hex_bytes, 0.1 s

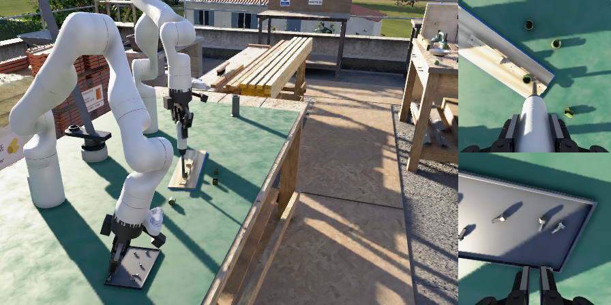R -271 660 781, -34 94 -1, 4 0 -100, 10. L -151 496 1245, 0 100 -1, 53 -1 -85, 32. Camera 702, 0 42 91, 100 -1 0

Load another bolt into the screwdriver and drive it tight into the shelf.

800800800800800800E1F800800800800800800FFF
